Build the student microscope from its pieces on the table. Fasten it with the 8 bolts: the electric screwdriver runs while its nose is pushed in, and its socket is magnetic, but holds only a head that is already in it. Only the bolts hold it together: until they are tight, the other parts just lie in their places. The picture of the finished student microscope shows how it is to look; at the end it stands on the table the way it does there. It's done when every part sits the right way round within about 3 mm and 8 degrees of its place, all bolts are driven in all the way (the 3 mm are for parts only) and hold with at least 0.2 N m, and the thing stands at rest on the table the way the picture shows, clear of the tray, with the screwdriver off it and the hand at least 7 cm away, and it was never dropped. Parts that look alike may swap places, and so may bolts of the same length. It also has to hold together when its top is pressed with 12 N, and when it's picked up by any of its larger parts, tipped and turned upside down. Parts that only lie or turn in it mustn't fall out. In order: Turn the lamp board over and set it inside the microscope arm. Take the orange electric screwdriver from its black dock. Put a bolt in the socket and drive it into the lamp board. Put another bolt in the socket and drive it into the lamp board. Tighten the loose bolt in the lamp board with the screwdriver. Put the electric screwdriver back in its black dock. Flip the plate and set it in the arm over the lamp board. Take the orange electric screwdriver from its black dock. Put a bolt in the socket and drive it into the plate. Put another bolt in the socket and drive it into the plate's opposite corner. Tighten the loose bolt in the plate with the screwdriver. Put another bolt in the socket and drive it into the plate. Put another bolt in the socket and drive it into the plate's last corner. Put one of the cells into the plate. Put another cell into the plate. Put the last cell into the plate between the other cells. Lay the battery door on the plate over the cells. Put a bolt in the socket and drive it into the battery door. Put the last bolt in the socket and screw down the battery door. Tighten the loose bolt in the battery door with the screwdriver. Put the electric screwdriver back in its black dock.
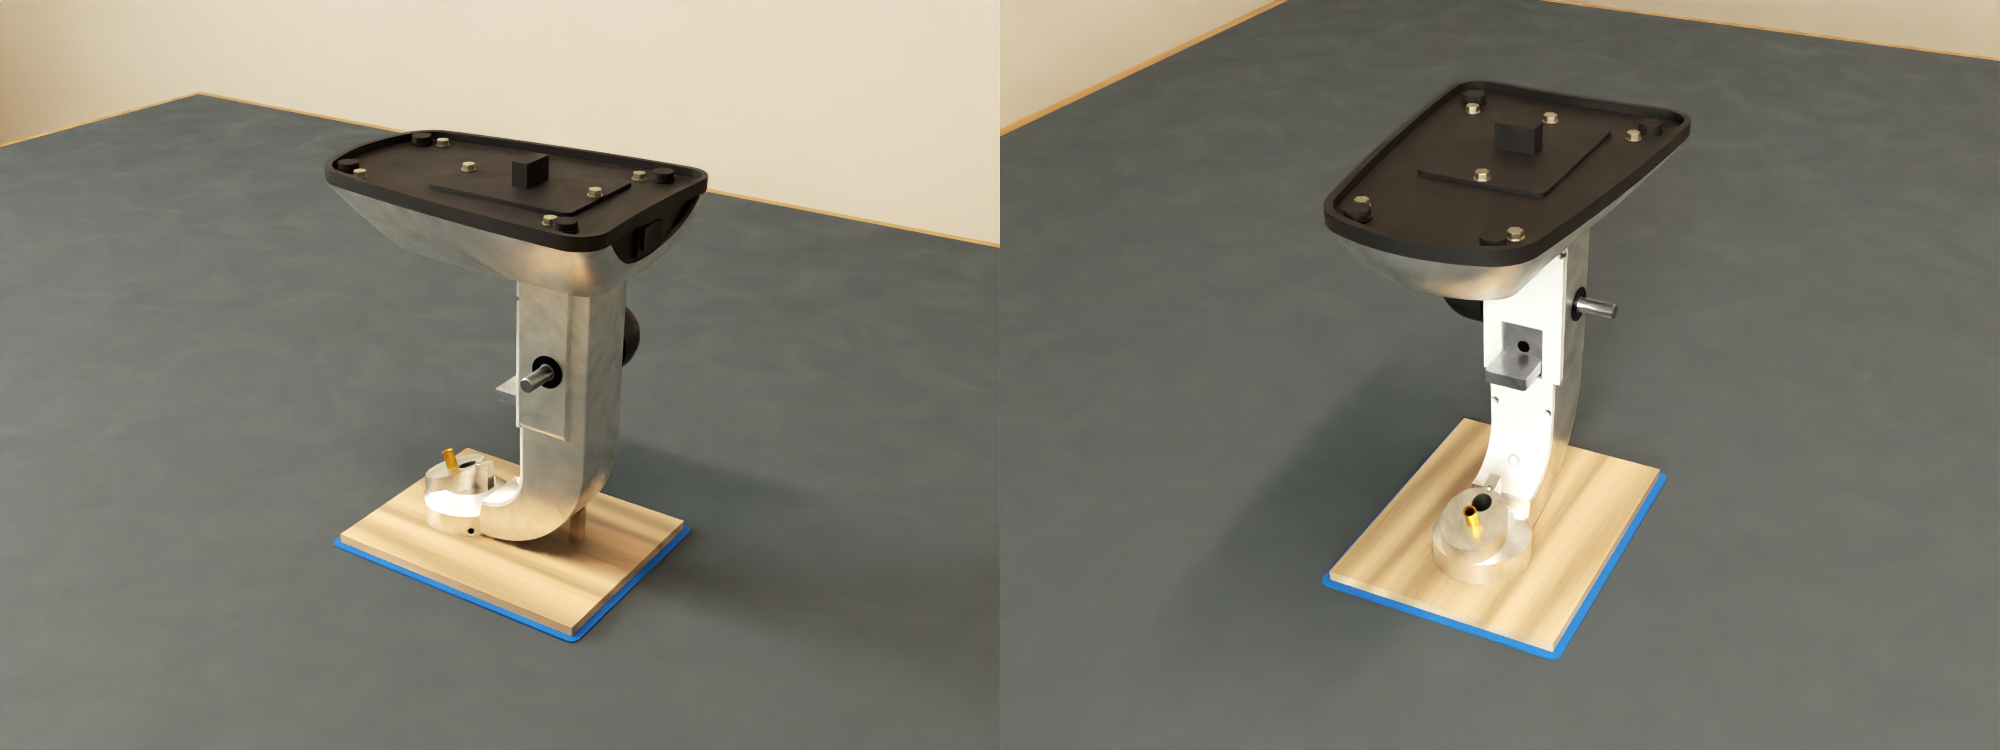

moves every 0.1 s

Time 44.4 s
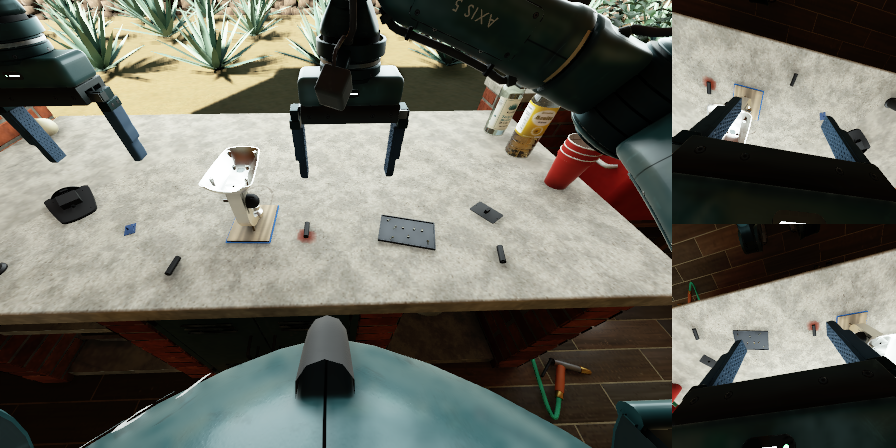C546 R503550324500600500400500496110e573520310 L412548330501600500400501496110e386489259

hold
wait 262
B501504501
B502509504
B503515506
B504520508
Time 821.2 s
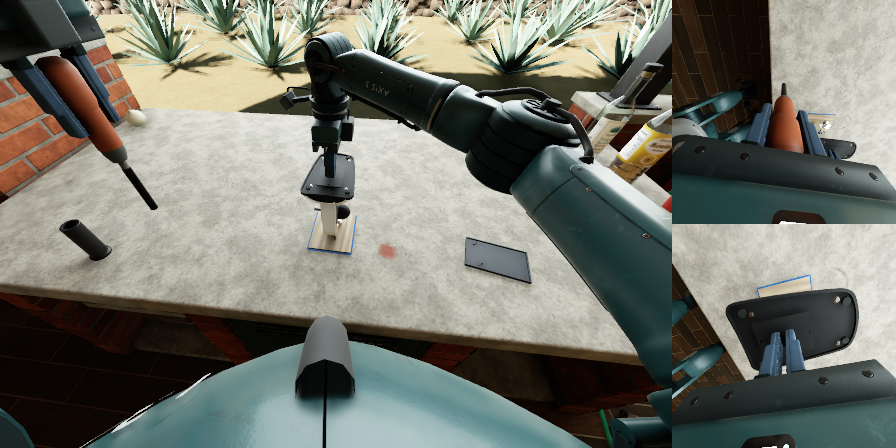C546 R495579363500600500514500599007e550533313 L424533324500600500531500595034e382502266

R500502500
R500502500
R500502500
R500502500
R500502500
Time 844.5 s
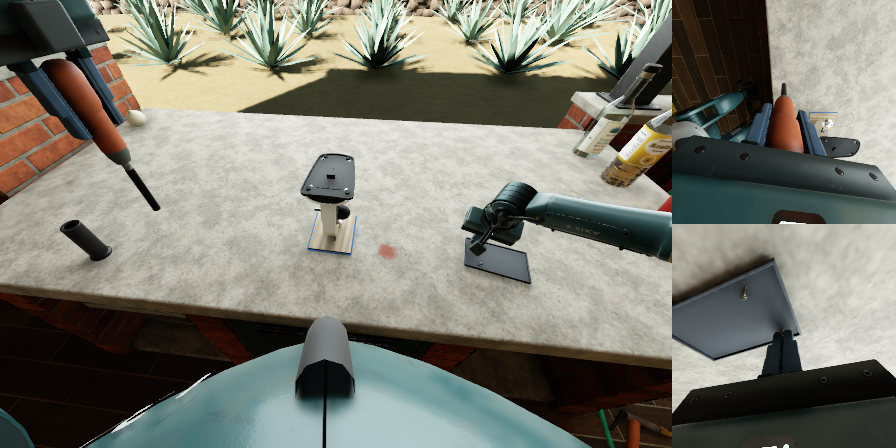C546 R593627356516593533411499546002e620548279 L425534324500600500537500593034e382502267

R499484499499501503500 L518505499500524500500
R498476499497503506500 L524506499500532500500
R494471497495505510500 L529506500500538500500
R486471494493506514500 L532507500500542500500
R478475490491508517500 L531508499500543499500e513499516
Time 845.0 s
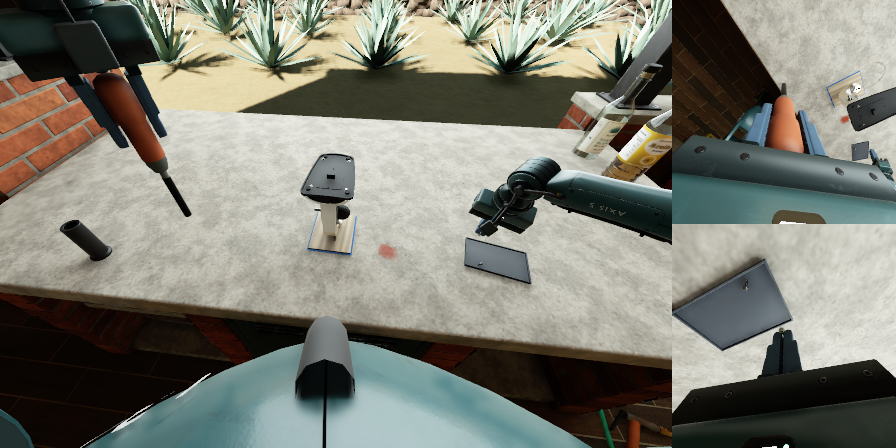C546 R591616355507596528414492551002e622543277 L436537324500600500578500563034e386503274

R468480486490509519500 L531509498500544499500
R460486483488510520500 L532510498500544500500
R453493481487510520500 L532510499500544500500
R449497479486510520500 L532510500500544500500
R448498477486510520500 L531509501500543499500e518502518
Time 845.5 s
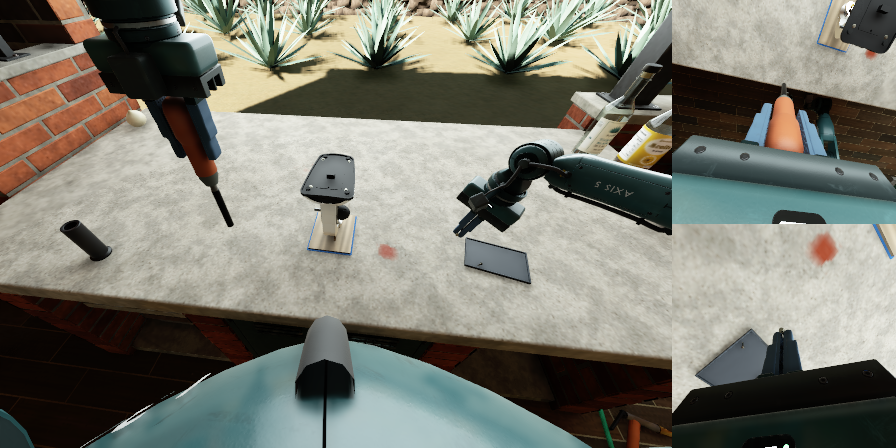C546 R571609347477597509430477568002e621544279 L453542323500600500599500488034e393504283

R449498478485510519500 L531508501500544499500
R449499478484509518500 L531507500500544499500
R448500479483509518500 L534508499500544500500
R448501479483509518500e491512509 L534509500500544500500
R450502480483508517500 L532509500500544499500e524506516
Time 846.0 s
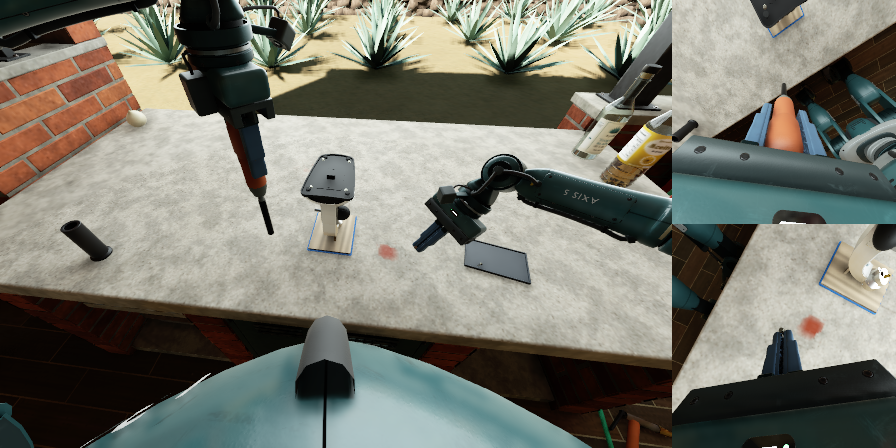C546 R544608335447584489451480585002e617550283 L470548324500600499562500421034e405507293

R451503480483507516500 L531508500500544499500
R454503480483506515500 L531507500500544499500
R462503484485505513500 L531508500500544499500
R470503488488504510500 L531508500500544499500
R480502492492503506500 L532507502500544499500
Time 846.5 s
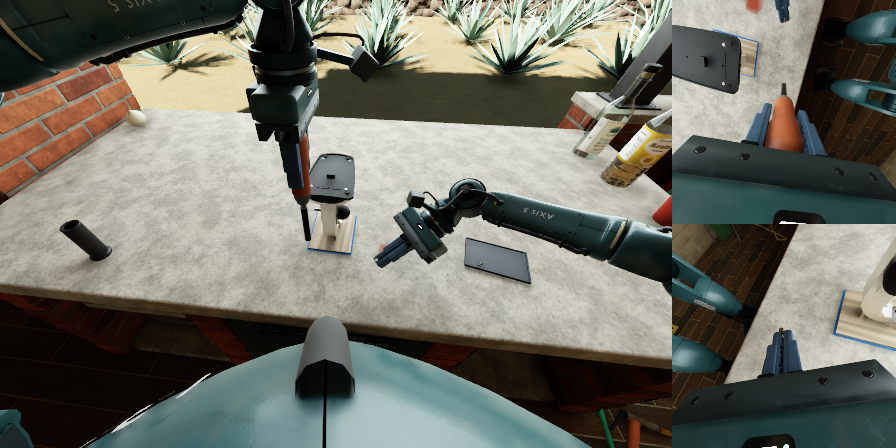C546 R520609325425561474465497594002e611558286 L487552324501600499479499402034e418511300

R488501494495502504500 L532508501500545499500
R495500497 L532509499501544499500e529506509
L533509498501544499500
R500500500 L531509498501543499500
L529510500500541499500
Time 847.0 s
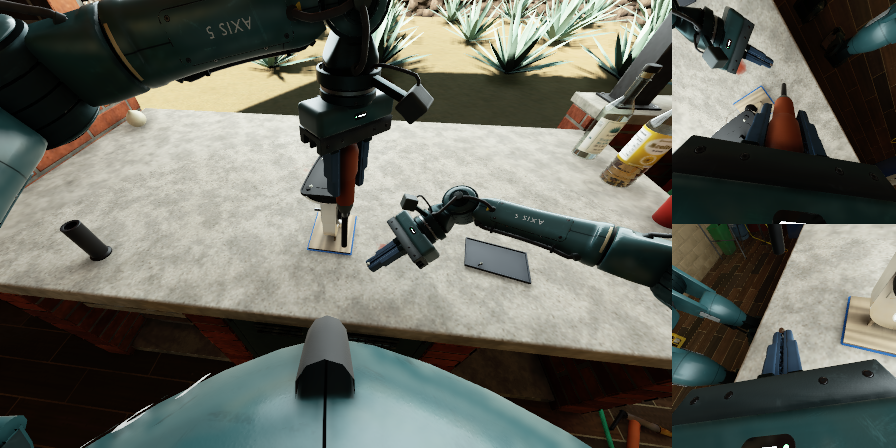C546 R517610324422557473467500594002e610560286 L504557324501600498416500446034e433515305

L525512501500536499500
L522514500500530500500
L516513499501521500500
L509511500500513499500
L504507501500507499500
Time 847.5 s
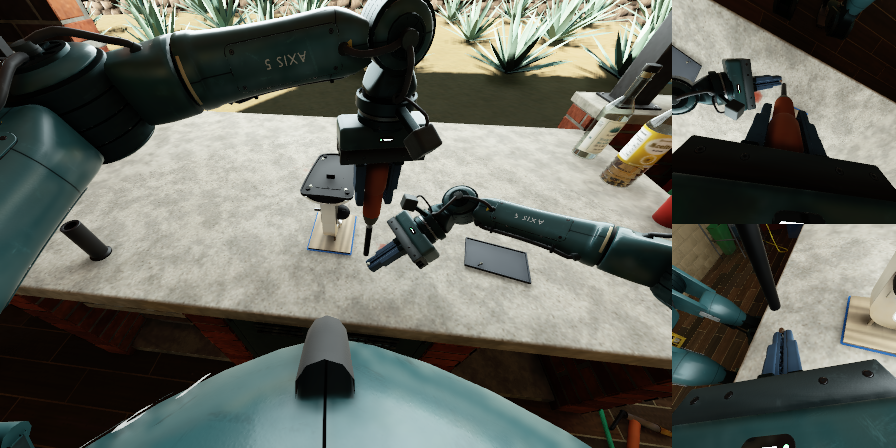C546 R517610324422557473467500594002e610560286 L514563324501600498401501488034e442520307

L502505500
hold
hold
hold
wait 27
L500501500
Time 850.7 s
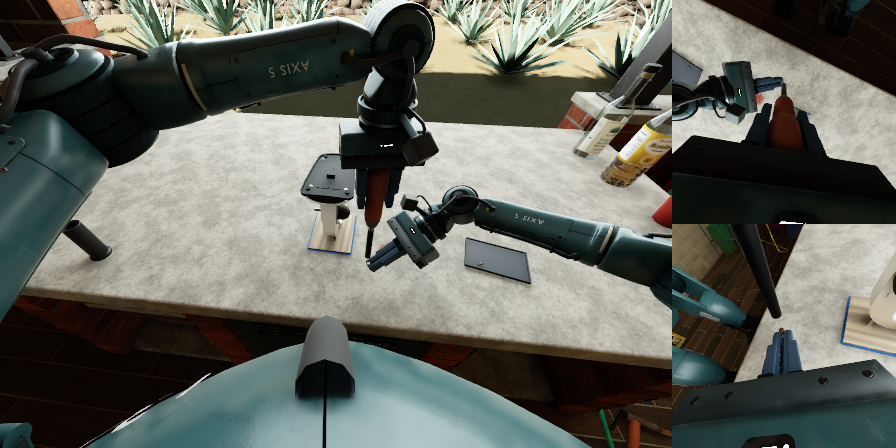C546 R517610324422557473467500594002e610560286 L515565324502600498400501492034e442521307

L500503500
L500505500
L501505500
L501505500
L501505500
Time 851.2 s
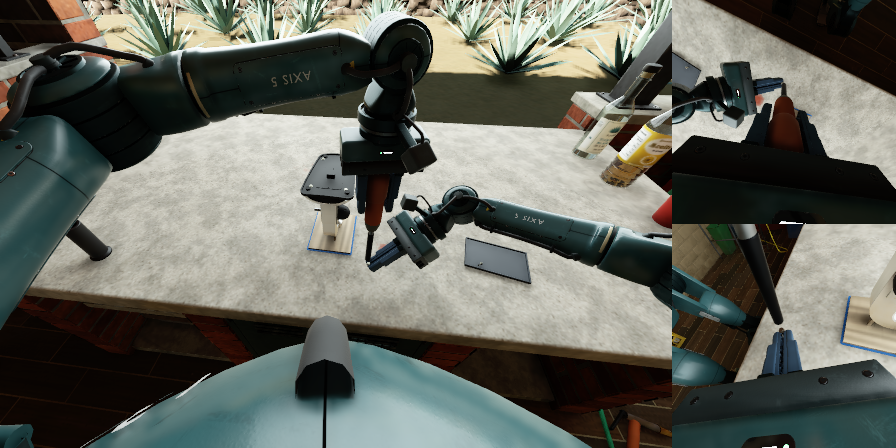C546 R517610324422557473467500594002e610560286 L515568325502600498400501492034e442522307

L500505500
L500505500
L501504500
L501503500
L501502500
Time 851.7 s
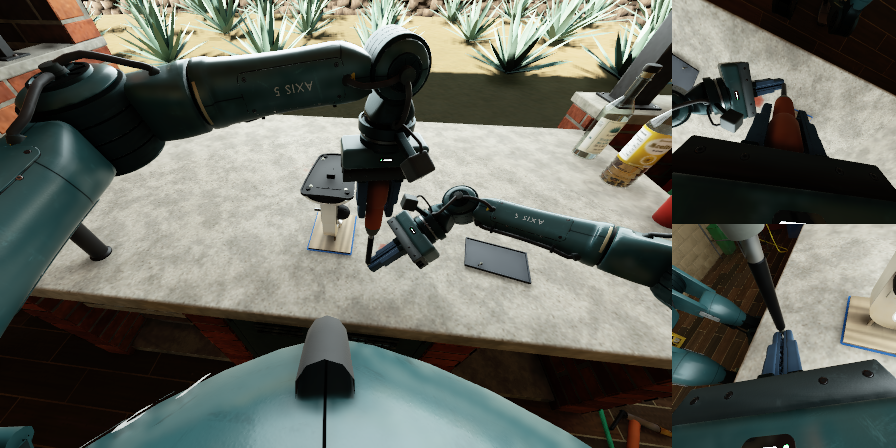C546 R517610324422557473467500594002e610560286 L516571325501600498400501492034e442523308

L500501500
L500501499
L500501499
L500501500
L500499500
R500499500
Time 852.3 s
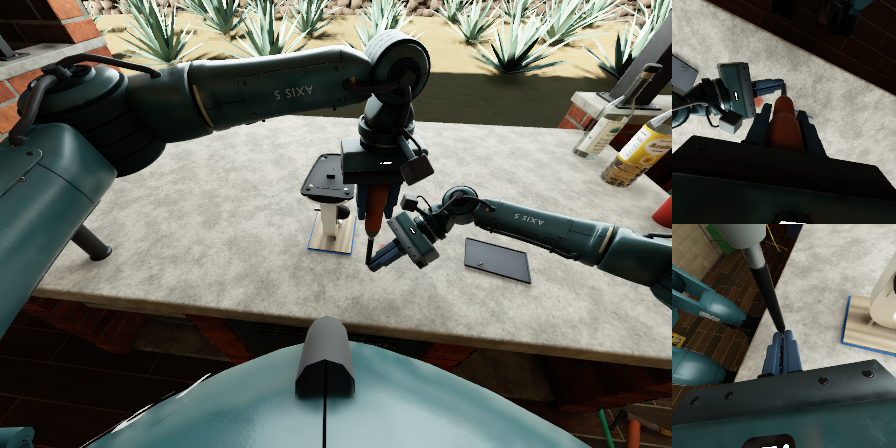C546 R517610324422557473467500594002e610560286 L516572325502600498400501492034e442524308

hold
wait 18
L500499500500499500500
L500500500500495500500
L500500500500490500500
L500500500500487500500
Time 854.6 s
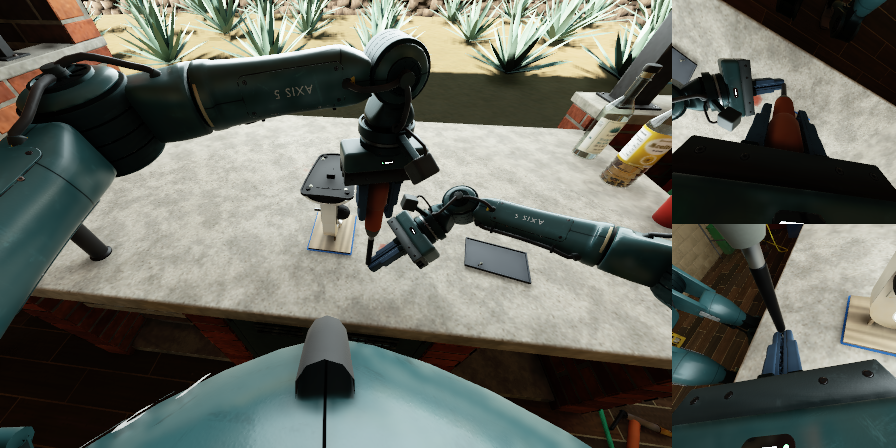C546 R517610324422557473467500594002e610560286 L516572325502600498401501483034e442524308

L501500500500486500500
L501500500500486500500
L501500500500487500500
L501500501500487500500
L500499501500487500500
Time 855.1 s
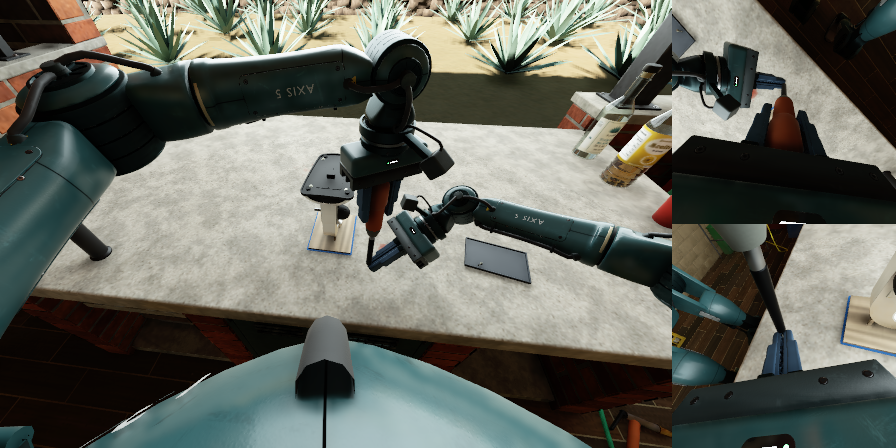C546 R517610324422557473467500594002e610560286 L516572325502600498409501460034e442523308

L500500500500487500500
L499500500500487500500
L500500499500487500500
L500500498501486500500
L501500498501486500500
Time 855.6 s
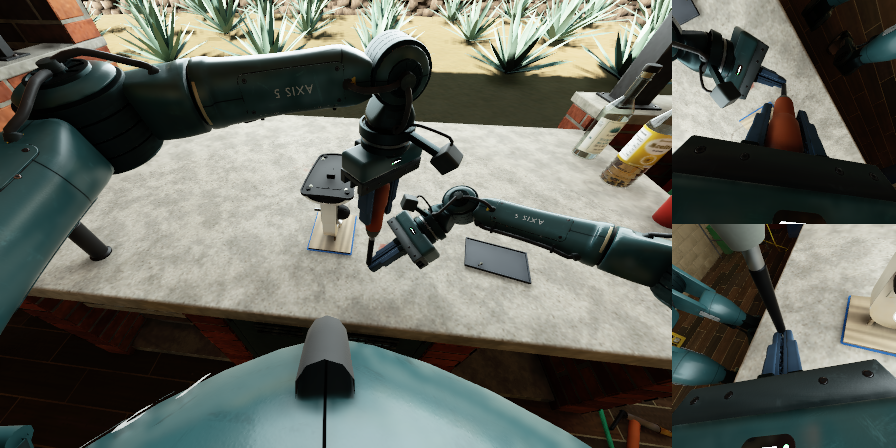C546 R517610324422557473467500594002e610560286 L516572324502600499421501439034e442523308

L501500500500487500500
L501500502499487500500
L499500500500487499500
L499499499501487499500
L500500499501487500500
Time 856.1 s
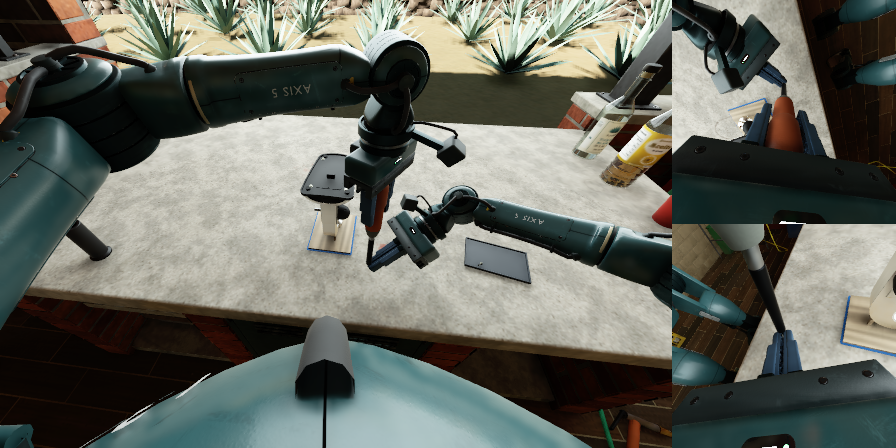C546 R517610324422557473467500594002e610560286 L516572324502600500438501422034e442522307

L501500500500487500500
L501500500500487500500
L499499500500487499500
L499499500500486499500
L501500501500486500500
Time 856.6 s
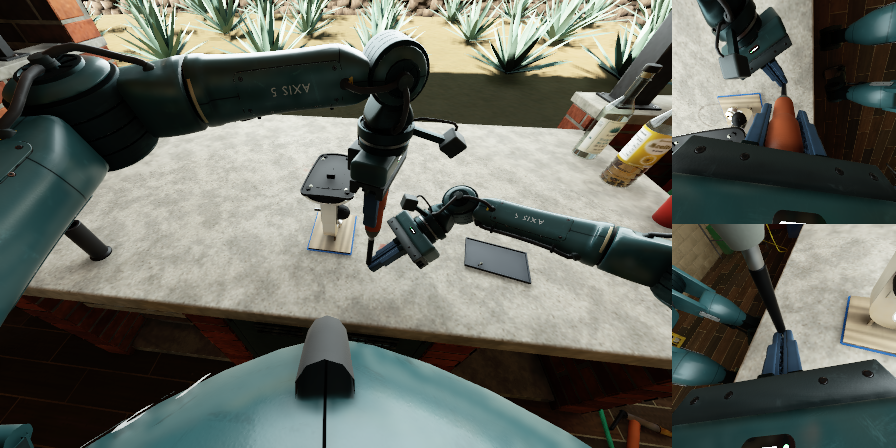C546 R517610324422557473467500594002e610560286 L516572324502600499459500409034e441522307

L501500501500487500500
L501499499501487500500
L499498499501488499500
L501499501500492500500
L501499501500497500500
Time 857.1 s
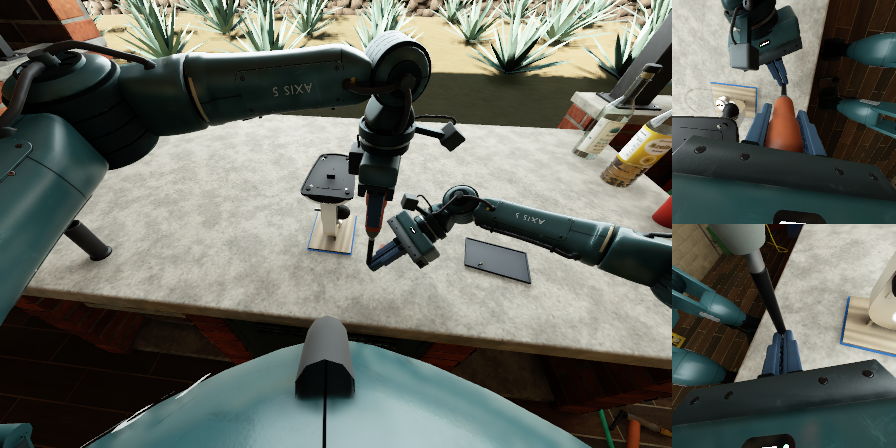C546 R517609324422557473467500594002e610560286 L516572325501600499477500403034e442521307

hold
hold
Le498507501
L500499500
hold
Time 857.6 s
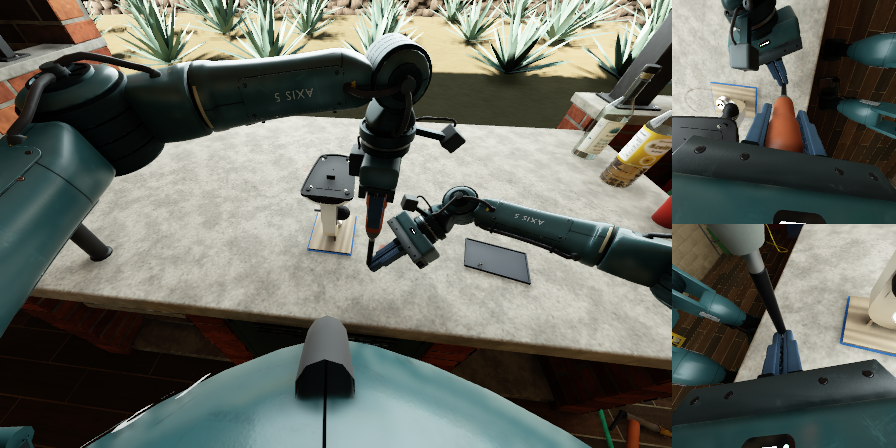C546 R517610324422557473467500594002e610560286 L516572324502600500476500403034e442524308

hold
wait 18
R500501500500500500514
R500501500500500500508
hold
hold
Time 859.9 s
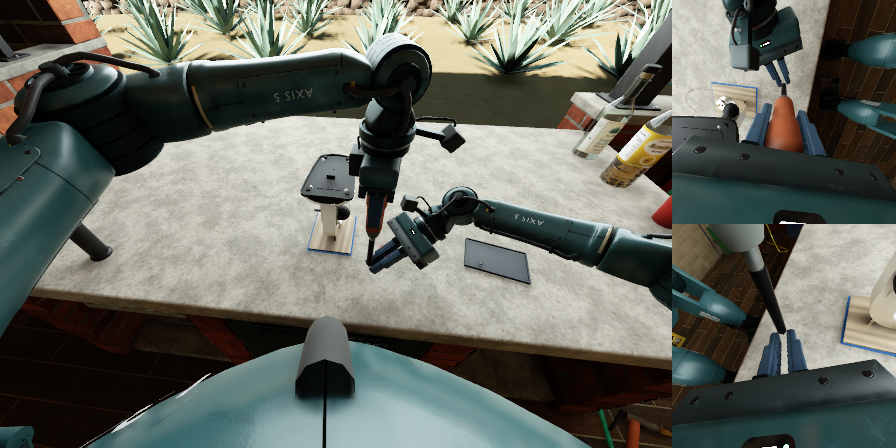C546 R517610324422557473467500594010e610560286 L516572324502600500476501403034e442524308

L500499500
R501500500 L500498500
R504499501 L500495500
R509498502500500499500 L500490500
R513496503501500498500 L499484501
R518491504502500496500 L498477503
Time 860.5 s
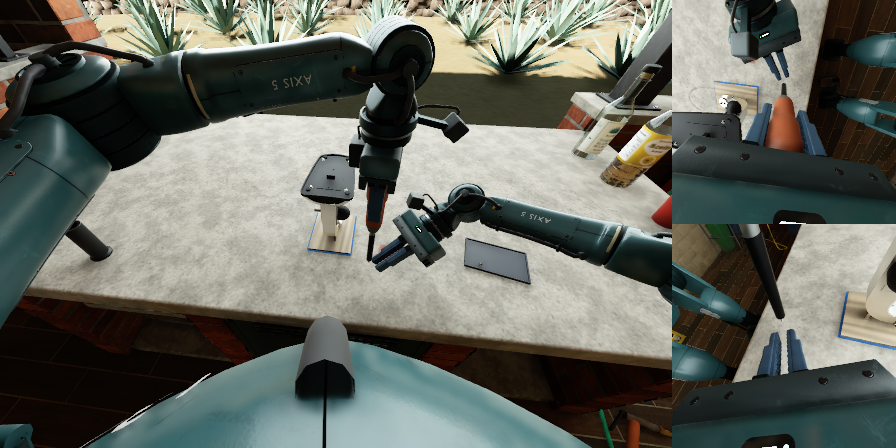C546 R521609325423558473467500594010e611559285 L516568325502600500476501403034e442522307

R522484504503500493500 L494470507500499499500
R527476504503500489500 L492463510500498500500
R530471503504500486500 L490459513500498500500
R531466503505500484500 L489459517500498500500
R532463502506500482500 L487461521500498500500e498475492
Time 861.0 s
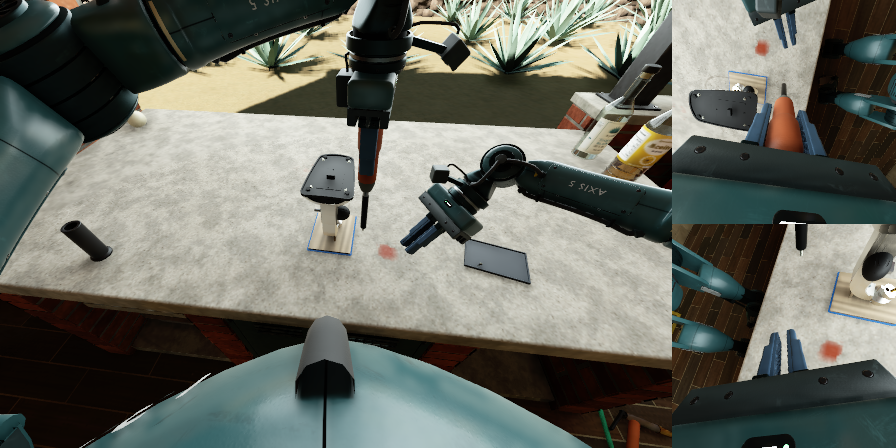C546 R536595327439576479467500595010e617548282 L511548332502600500479500402034e442513306

R531461502506500482500 L484466524501497500500
R530462502506499482500 L481471528501497500500
R530462502506499482500 L477478533
R530461502506500481500 L475484536500498500500
R531459502505500481500 L476490532501497500500
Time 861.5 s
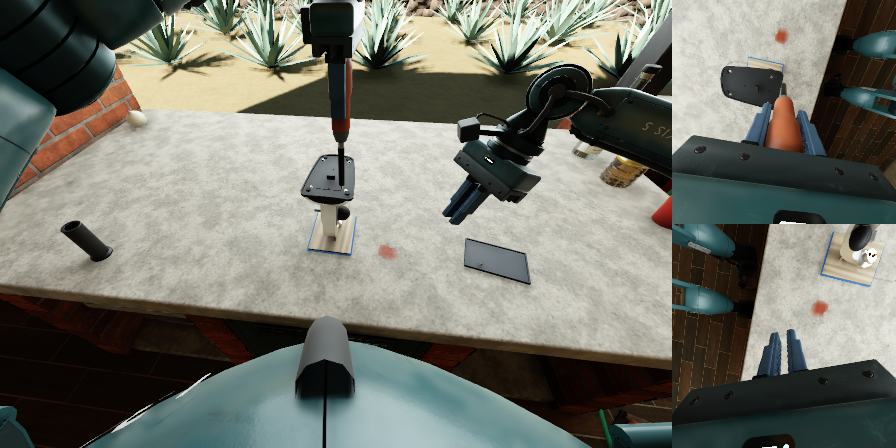C546 R552575328467594489467499594010e621535280 L499537347503600500484500401034e442506303

R531459502505500482500 L479494527
R530461501506500483500 L483497522501499500500
R528465501505500484500 L488499516500499500500
R524471501504499486500 L494501508
R518477501503499489500e498486500 L498502503
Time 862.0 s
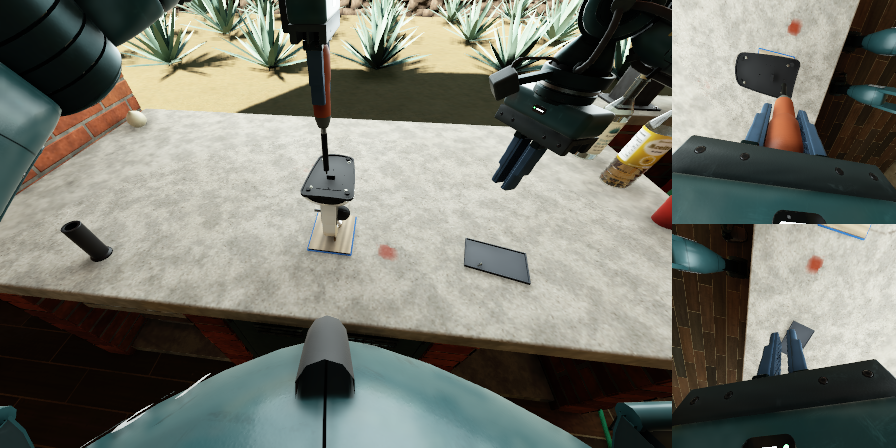C546 R566557329494600498467500594010e620526280 L493536356503600501486501401034e444506303

R512484501502500492500 L499501501
R507490500501500495500
R503496500
hold
hold
hold
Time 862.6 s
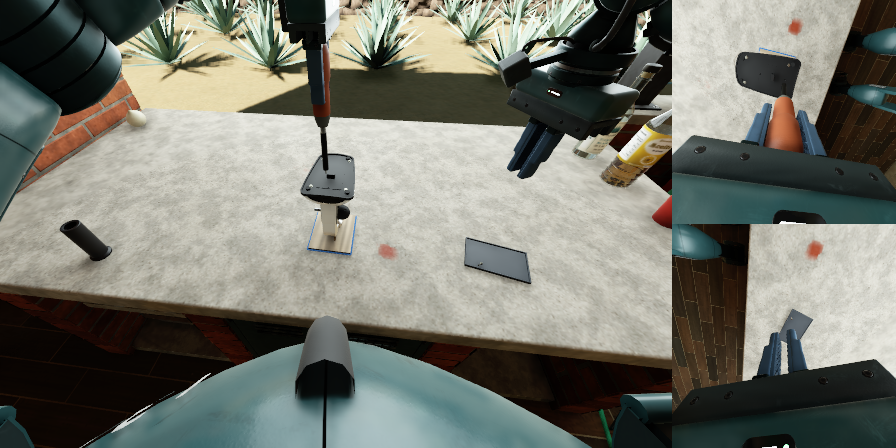C546 R569553329500600500467500594010e620522280 L493536356503600501486501401034e444506303

hold
hold
hold
hold
hold
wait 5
